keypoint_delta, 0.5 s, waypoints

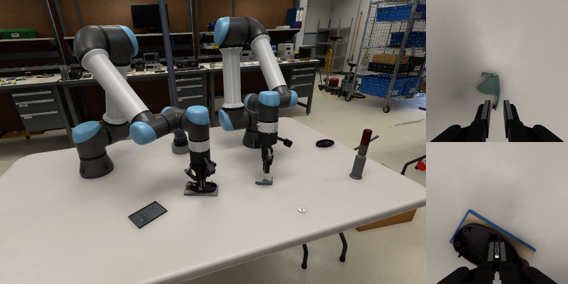R -64 522 753, -1 100 2, -88 0 -48, 5. L 199 498 810, -1 99 -14, -2 -14 -99, 18. Camera 581, -2 43 91, 100 4 0

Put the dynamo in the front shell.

R500507500496500498504500502
